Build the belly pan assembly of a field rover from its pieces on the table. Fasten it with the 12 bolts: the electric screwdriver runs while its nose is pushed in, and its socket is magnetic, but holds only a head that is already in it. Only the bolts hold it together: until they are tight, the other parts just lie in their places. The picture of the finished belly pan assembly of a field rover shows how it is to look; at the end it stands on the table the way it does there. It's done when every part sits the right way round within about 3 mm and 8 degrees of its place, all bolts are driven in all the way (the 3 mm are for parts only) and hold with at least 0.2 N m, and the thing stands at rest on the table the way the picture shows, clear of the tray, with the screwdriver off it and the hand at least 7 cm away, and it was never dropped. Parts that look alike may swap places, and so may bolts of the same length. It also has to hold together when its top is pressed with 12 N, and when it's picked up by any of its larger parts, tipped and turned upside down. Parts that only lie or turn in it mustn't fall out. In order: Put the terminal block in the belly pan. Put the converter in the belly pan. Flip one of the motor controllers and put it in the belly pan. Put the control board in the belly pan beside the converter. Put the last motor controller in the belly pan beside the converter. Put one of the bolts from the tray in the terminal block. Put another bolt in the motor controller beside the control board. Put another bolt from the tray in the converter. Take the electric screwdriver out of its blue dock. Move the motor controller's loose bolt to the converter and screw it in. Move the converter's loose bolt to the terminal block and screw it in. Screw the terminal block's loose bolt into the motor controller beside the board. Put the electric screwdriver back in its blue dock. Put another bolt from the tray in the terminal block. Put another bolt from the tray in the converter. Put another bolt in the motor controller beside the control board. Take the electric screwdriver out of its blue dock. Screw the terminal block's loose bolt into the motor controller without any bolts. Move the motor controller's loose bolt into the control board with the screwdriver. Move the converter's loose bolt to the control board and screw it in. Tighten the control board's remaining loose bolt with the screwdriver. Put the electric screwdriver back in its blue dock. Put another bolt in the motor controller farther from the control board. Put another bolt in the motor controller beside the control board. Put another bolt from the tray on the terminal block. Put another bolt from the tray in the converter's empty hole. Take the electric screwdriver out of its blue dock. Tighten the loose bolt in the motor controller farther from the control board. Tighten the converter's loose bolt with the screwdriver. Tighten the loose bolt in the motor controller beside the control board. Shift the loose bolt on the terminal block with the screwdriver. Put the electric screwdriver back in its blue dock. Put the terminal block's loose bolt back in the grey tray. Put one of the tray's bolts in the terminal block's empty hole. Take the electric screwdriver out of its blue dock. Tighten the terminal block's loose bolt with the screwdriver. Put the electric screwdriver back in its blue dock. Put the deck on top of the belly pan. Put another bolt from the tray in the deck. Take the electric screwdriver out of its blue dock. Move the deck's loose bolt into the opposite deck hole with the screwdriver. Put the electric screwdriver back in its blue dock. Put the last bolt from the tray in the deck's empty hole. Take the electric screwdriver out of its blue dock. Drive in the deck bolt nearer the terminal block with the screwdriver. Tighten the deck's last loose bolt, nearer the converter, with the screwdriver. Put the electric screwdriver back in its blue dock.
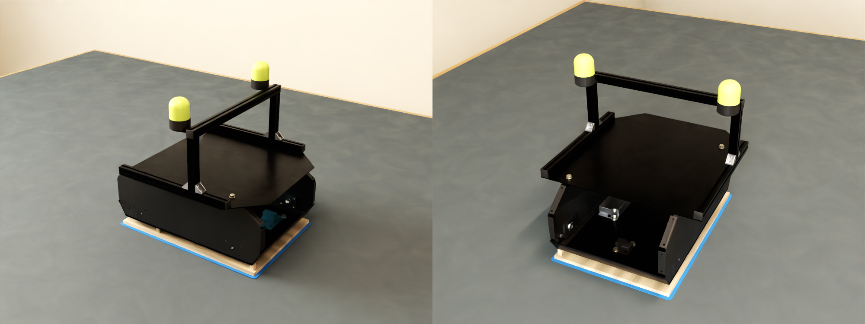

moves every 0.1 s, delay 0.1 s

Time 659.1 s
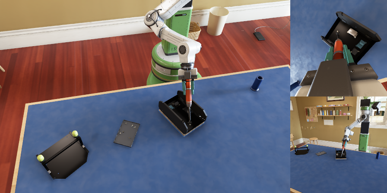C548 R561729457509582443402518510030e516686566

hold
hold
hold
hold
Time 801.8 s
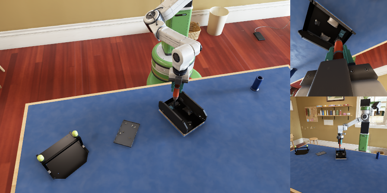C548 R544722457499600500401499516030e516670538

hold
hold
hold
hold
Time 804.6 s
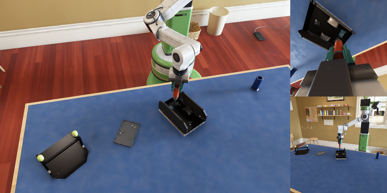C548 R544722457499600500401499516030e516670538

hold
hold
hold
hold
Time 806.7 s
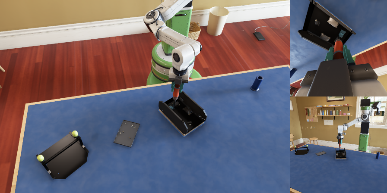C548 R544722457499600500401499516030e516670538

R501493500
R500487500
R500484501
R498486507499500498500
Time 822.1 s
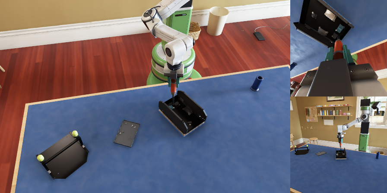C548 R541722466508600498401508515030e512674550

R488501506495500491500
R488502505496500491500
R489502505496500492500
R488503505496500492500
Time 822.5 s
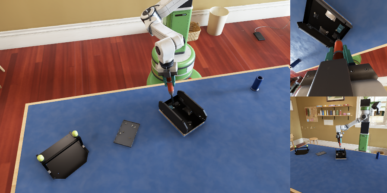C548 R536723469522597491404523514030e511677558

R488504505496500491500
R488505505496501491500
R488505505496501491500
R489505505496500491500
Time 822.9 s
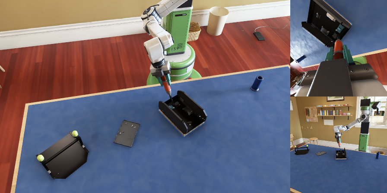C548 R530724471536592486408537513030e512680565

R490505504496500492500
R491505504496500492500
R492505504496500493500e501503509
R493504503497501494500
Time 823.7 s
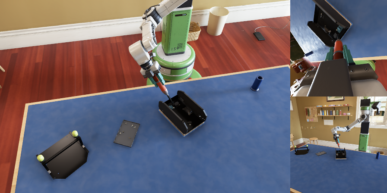C548 R525728474553582479417555509030e514683570

hold
hold
R501500500
hold
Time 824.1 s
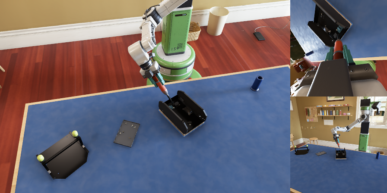C548 R524728474553582479417556509030e514683570

hold
R500500499
hold
hold
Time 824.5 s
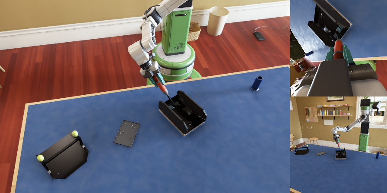C548 R525728474553582479418556509030e514684570

hold
hold
hold
hold
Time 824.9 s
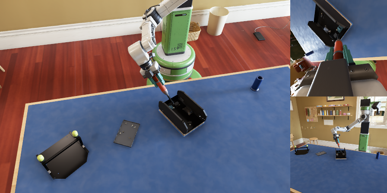C548 R525728474553582479418556509030e514684570

hold
hold
hold
hold
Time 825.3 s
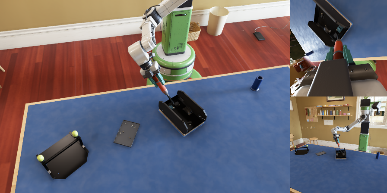C548 R525728474553582479418556509030e514684570

hold
hold
hold
hold
hold
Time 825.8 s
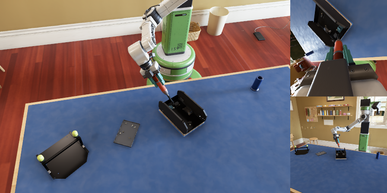C548 R525728474553582479418556509030e514684570

hold
hold
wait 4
R500500501498501501500
R501501505495502502500
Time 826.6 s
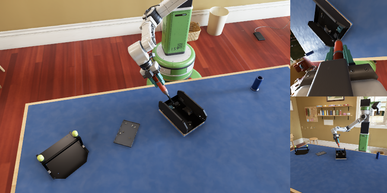C548 R525728474553582479418556509030e514684570

R503501507492501504500
R505501508490498506500
R506501508489495508500
R506501507488493508500
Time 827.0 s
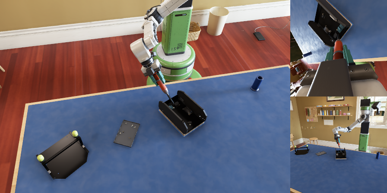C548 R526728477549582470415552501030e518689579

R504500505489491508500
R502500502491490507500
R501500500493490506500
R501500499495491506500
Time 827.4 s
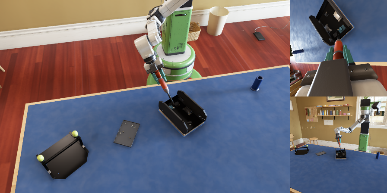C548 R527728479546581464411543485030e520691583

R501500499496493504500e497496501
R501500500
hold
R501500500500500501500
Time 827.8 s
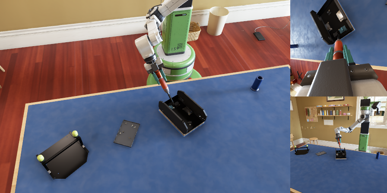C548 R527728479545582464411537473030e519690584

hold
hold
hold
hold
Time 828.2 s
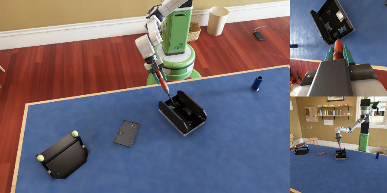C548 R528728479545582464411537473030e519690584

hold
R500501500499498501500
R499501500496495502500
R499502501494492502500
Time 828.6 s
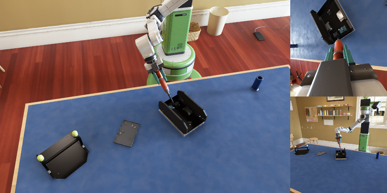C548 R528728479545582464411536472030e519690584

R499502502493491503500
R499501501494491504500
R500500499495491505500
R500499498496490506500
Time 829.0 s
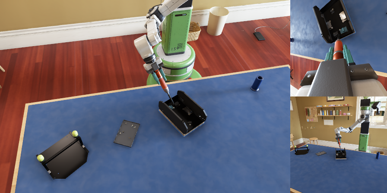C548 R527729480546580463414530458030e519690585

R501498498496491506500
R502499499497493505500
R501499499498496503500
hold
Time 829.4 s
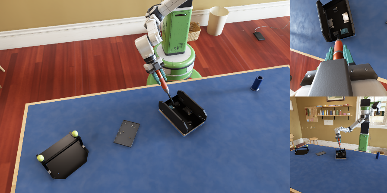C548 R528728479545582464419521445030e518689584

hold
hold
hold
R500500500
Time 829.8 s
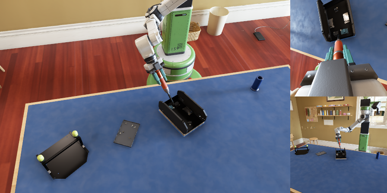C548 R528728479545582465420520444030e518688584

hold
hold
hold
R500500500502505498500
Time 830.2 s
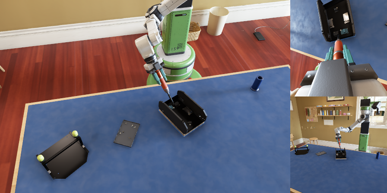C548 R528728479545582464420520444030e518689584

R500501500508516493500
R499501501513525488500e505506501
R498502502514528486500
R499502501515528486500
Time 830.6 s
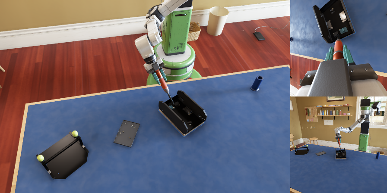C548 R527729479546581463412536470030e520691585

R500500499516528487500
R501499498517529489500e502503496
R502498499518529489500
R501498499515524491500
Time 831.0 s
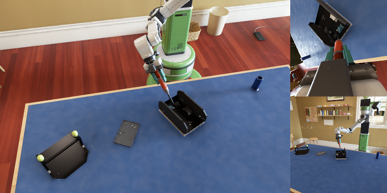C548 R527729479545581463416553512030e522693584

R501499500508513495500
R500499500
hold
hold
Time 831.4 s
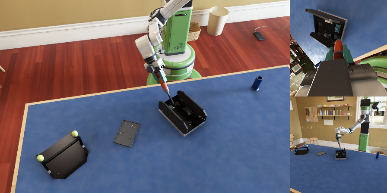C548 R528729479544582464426556537030e523694583

hold
hold
hold
R502497500500497503500
R504494498500493506500
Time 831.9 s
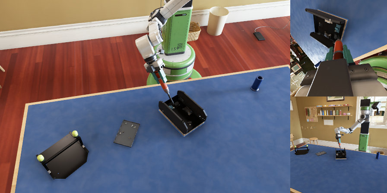C548 R528728479544583464425555536030e522693582

R506491496500491509500
R507489495502490511500
R509488493503489512500
R511488491505489513500
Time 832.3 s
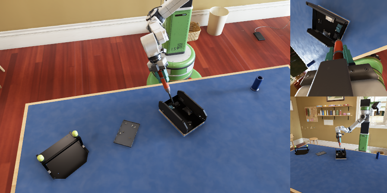C548 R531724476534590472412541525030e517689577

R513488489506489513500
R514488487506489514500
R516487485508492514500e489475460
R518485482510497513500
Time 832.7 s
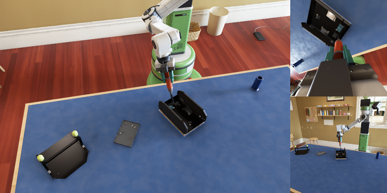C548 R537720471518597486403520514030e512679562

R517487482509500512500
R515492485508500510500e500477459
R511495490506500508500e498476470
R507498494504500505500e498481481
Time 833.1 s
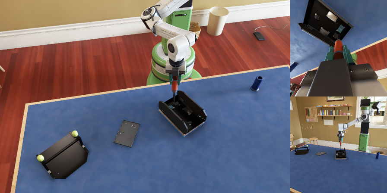C548 R543716465502600499401502515030e511669545

hold
hold
R500499500500500500500
hold
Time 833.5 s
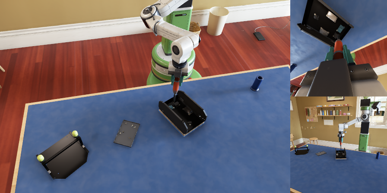C548 R544716464500600500401500515030e511667543

hold
hold
hold
hold
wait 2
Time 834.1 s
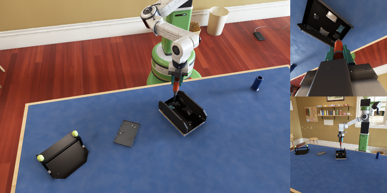C548 R544716464500600500401500515030e511667543

hold
hold
hold
hold
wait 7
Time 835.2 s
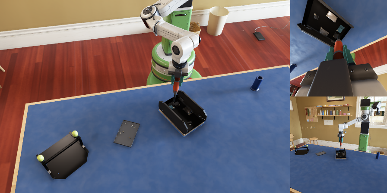C548 R544716464500600500401500515030e511667543

hold
hold
hold
hold
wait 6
